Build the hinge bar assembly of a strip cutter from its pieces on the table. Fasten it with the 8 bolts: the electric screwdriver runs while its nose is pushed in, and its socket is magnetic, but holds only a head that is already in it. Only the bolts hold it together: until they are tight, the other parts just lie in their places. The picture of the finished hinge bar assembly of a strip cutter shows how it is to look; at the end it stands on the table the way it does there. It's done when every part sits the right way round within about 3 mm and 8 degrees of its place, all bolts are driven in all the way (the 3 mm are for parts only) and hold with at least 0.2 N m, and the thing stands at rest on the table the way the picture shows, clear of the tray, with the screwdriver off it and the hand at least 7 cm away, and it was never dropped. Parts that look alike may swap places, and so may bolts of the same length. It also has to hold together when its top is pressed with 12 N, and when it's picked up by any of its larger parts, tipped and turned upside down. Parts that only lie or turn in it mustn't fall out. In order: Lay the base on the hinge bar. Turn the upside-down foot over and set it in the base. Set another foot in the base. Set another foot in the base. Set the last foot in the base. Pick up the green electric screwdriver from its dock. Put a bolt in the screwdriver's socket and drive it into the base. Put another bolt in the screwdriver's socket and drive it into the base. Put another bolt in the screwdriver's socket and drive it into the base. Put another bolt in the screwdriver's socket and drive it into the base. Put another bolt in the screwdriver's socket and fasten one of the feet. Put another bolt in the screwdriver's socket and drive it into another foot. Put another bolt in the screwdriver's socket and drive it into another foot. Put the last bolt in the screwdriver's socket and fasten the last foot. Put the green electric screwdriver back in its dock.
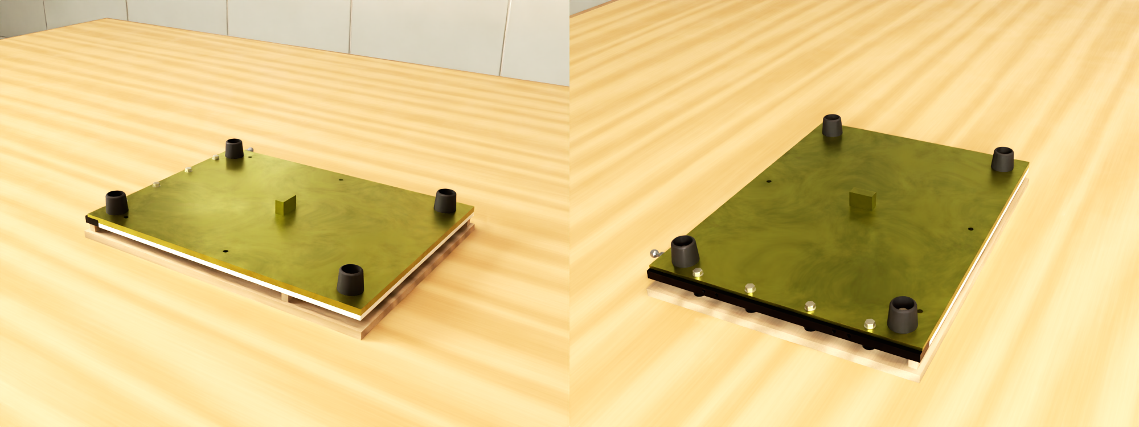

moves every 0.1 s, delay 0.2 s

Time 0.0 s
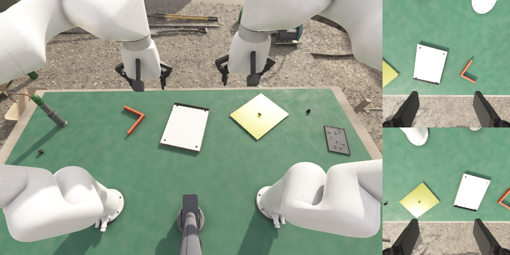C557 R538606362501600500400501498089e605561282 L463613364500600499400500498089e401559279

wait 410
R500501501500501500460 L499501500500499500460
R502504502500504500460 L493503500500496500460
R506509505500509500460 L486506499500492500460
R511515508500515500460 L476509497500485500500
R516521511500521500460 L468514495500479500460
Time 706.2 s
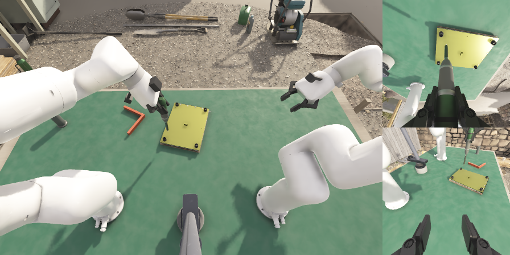C557 R599645374421552467462500592055e620569303 L471640361545589496509499600030e417561262

R500500500 L497511496
L498506500
L500503500
hold
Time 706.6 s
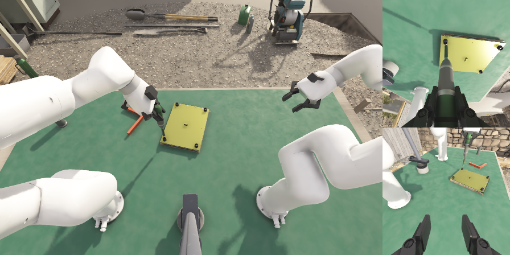C557 R599645374421552467461500592055e620570303 L469645359545589496511499599030e417561262

hold
hold
hold
hold
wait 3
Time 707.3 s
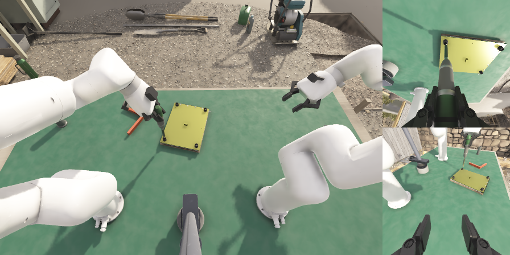C557 R599645374421552467461500592055e620570303 L469645359545589496511499599030e417561262

hold
hold
hold
hold
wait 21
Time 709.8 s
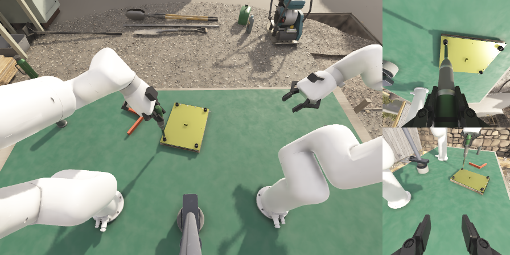C557 R599645374421552467461500592055e620570303 L469645359545589496511499599030e417561262

hold
L499500499
L499502499
L499504498
L500505498
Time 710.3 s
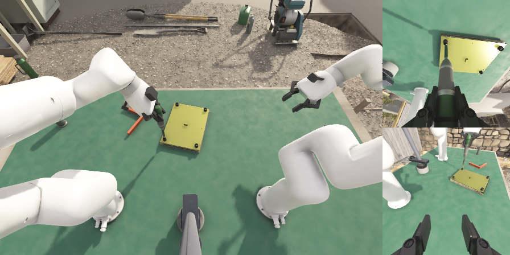C557 R599645374421552467461500592055e620570303 L469645359545589496511499599030e417561262

L500505499
L500503500
L500502500
L500501500
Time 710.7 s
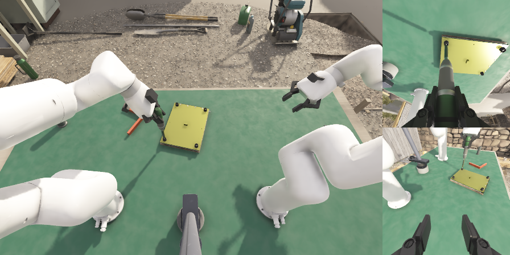C557 R599645374421552467461500592055e620570303 L469648358545589496511499599030e417561262

L500501500
L500501500
L500501500
hold
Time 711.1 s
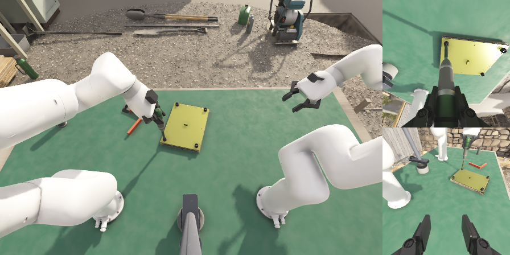C557 R599645374421552467461500592055e620570303 L469649358545589496511499599030e417561262

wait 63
L500500500
L500500501
L500501501
L500501501
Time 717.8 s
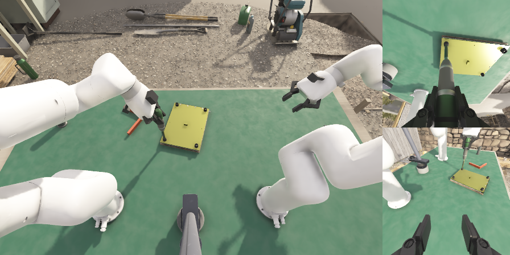C557 R599645374421552467461500592055e620570303 L469649358545589496511499599030e417561263

L500502501
L500502501
L500502500
L500501500
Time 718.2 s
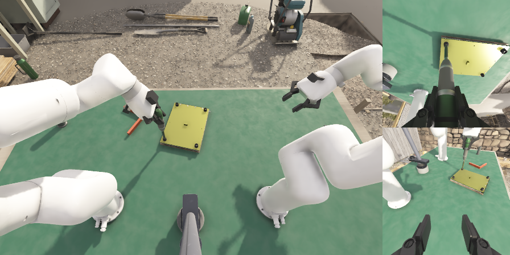C557 R599645374421552467461500592055e620570303 L469650359545589496511499599030e417560264

L500501500
L499501501
hold
L498501500
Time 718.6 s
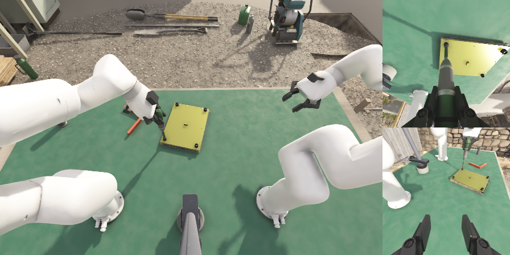C557 R599645374421552467461500592055e620570303 L469650359545589496511500599030e417560264

L499502498
L500501498
L503501498
L502501499
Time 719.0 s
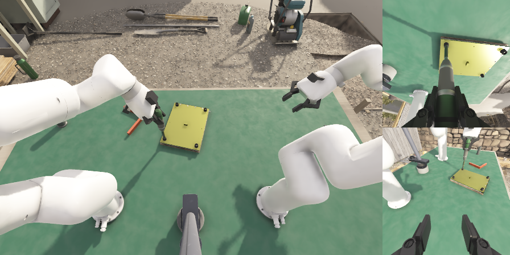C557 R599645374421552467461500592055e620570303 L468650359546589496511499599030e417560264

L500500501
L498500501
L499500499
hold
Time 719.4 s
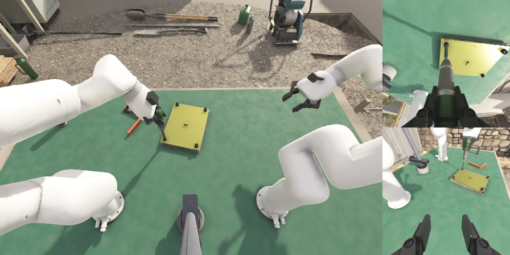C557 R599645374421552467461500592055e620570303 L469650359545589495511500599030e417560264

L500502499
L500503499
L499505498
L499506498
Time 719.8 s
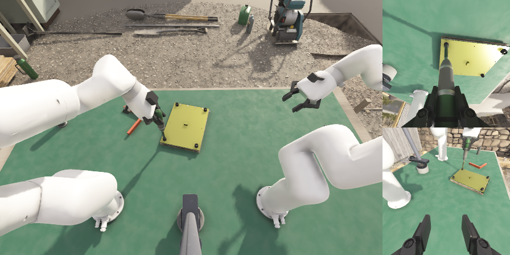C557 R599645374421552467461500592055e620570303 L469650359545589496511499599030e417561264

L500506498
hold
hold
hold
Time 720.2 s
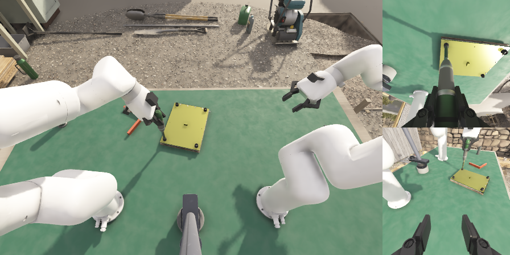C557 R599645374421552467461500592055e620570303 L468651358546589496511499599030e417561263

hold
hold
hold
hold
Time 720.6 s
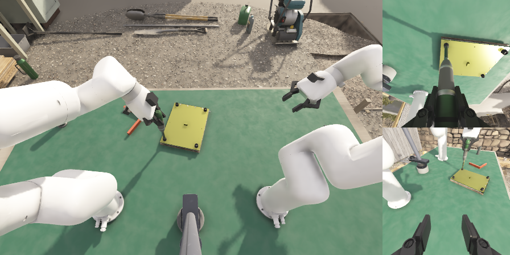C557 R599645374421552467461500592055e620570303 L468651358545589496511499599030e417561263

hold
hold
hold
hold
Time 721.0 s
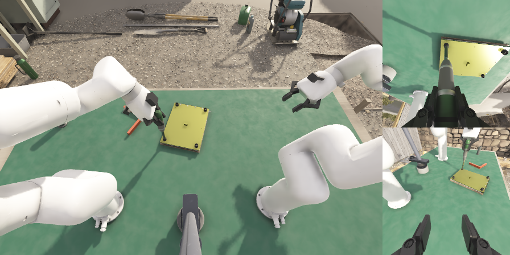C557 R599645374421552467461500592055e620570303 L468651358545589496511499599030e417561263

hold
hold
hold
hold
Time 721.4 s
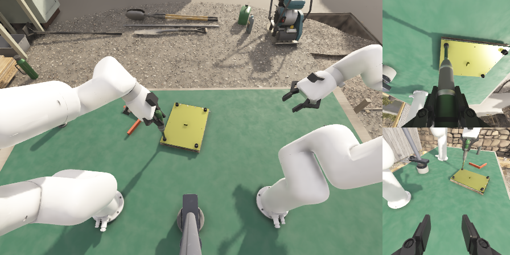C557 R599645374421552467461500592055e620570303 L468651358545589496511499599030e417561263

hold
hold
L500504499
L499504499
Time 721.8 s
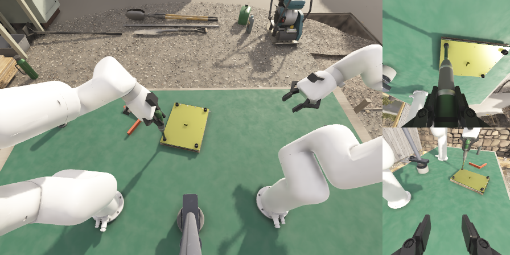C557 R599645374421552467461500592055e620570303 L468651358545589496511499599030e417561263

L499504499
hold
L500505498
hold
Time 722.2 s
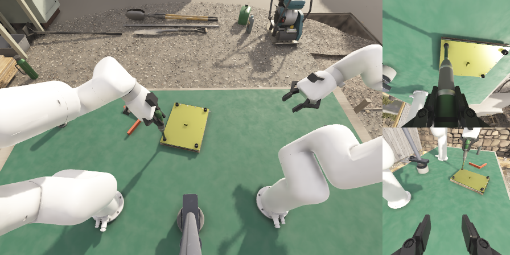C557 R599645374421552467461500592055e620570303 L468652358546589496511499599030e417560264

hold
hold
hold
L500504499
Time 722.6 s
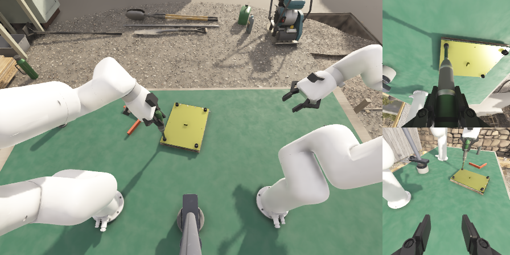C557 R599645374421552467461500592055e620570303 L468652358546589496511499599030e417561263

hold
hold
hold
L499504498
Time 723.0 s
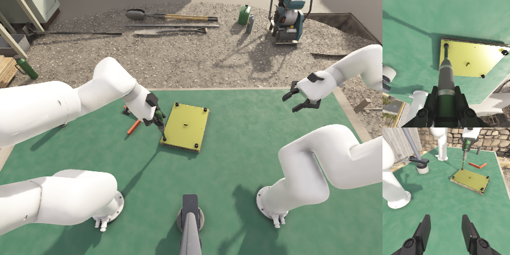C557 R599645374421552467461500592055e620570303 L468652358546589496511499599030e417560264

hold
hold
L500505498
hold
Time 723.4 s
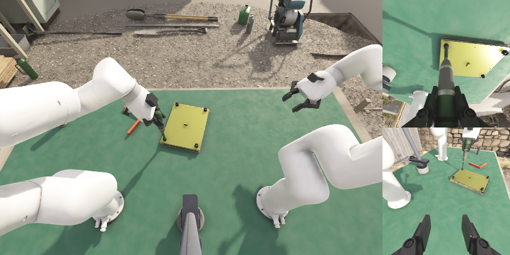C557 R599645374421552467461500592055e620570303 L468652358546589496511498599030e417561264

hold
hold
hold
hold
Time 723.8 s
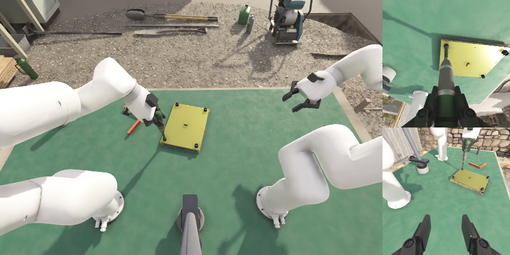C557 R599645374421552467461500592055e620570303 L468652358546589496511498599030e417560264

L500504499
hold
L500504498
hold
